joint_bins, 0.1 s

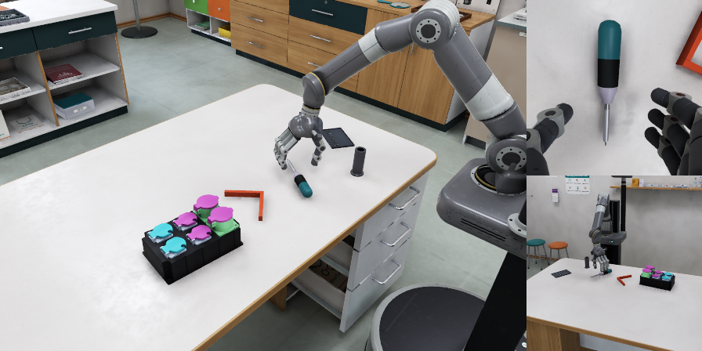R joints -18 36 -9 98 9 47 -75, 649 152 81, 10 16 -98, 52 83 19, 102, tips 0 -69 176, 30 57 178, 0 57 178, -30 56 178. Torso joints 680. Base. Camera -129 1197 915, 55 -61 -57, -74 -67 1

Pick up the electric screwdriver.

120 127 125 130 121 132 136 140 128 131 129 128 125 128 128 125 128 128 125 128 128 128 128 128
